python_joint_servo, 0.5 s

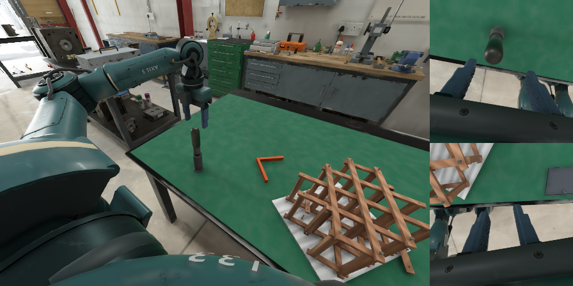R joints 126 63 -118 115 -74 87 37, 398 -290 272, 0 1 -100, 17 -98 -1, 34. L joints 94 71 -81 101 -86 102 29, 433 388 270, 1 0 -100, -1 -100 0, 70. Torso joints 388. Base. Head 37 40. Camera 97 51 566, 61 46 -65, 60 -80 0
right.servo_j([2.200, 1.107, -2.066, 2.006, -1.296, 1.524, 0.649])
right.gripper.move(0.034)
left.servo_j([1.637, 1.246, -1.416, 1.757, -1.508, 1.779, 0.506])
left.gripper.move(0.070)
torso.move(0.388)
base.move(0.000, 0.000, 0.000)
head.move(0.648, 0.702)

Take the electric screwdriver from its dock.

left.servo_j([1.595, 1.261, -1.432, 1.725, -1.536, 1.729, 0.464])
